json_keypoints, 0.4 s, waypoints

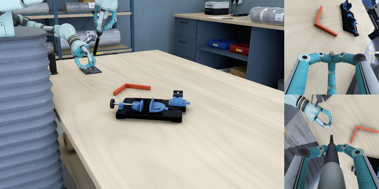R 449 22 302, -13 40 -91, 42 -81 -42, 22, tips 0 -19 146, 17 10 146, -16 9 146. L 433 149 107, 25 -76 -61, -5 -64 77, 0, tips 0 8 133, 8 -4 133, -6 -3 132. Base. Camera 49 -1140 438, 43 84 -34, 89 -46 -1
{"right": {"points": [465.0, -26.2, 411.2, 440.0, 39.1, 311.3, 457.8, 4.9, 293.5], "thumb": [0.0, -19.3, 145.7], "index": [17.0, 9.9, 146.3], "middle": [-16.2, 9.4, 146.2]}, "left": {"points": [403.0, 240.1, 179.7, 432.1, 143.1, 114.6, 433.2, 155.8, 99.2], "thumb": [0.0, 8.2, 132.6], "index": [7.7, -4.2, 132.8], "middle": [-6.1, -3.4, 132.3]}, "base": [0.0, 0.0, 0.000]}

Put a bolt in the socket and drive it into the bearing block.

{"right": {"points": [473.2, 22.7, 391.6, 448.3, 79.9, 288.2, 467.4, 62.6, 277.8], "thumb": [1.0, 3.7, 132.7], "index": [-15.0, -9.1, 121.3], "middle": [14.9, -7.4, 124.2]}, "left": {"points": [404.2, 236.0, 186.1, 426.2, 144.5, 111.0, 439.4, 156.9, 102.5], "thumb": [1.0, -1.2, 125.5], "index": [-3.4, 6.7, 120.7], "middle": [-3.0, -1.4, 131.1]}, "base": [0.0, -0.1, 0.000]}
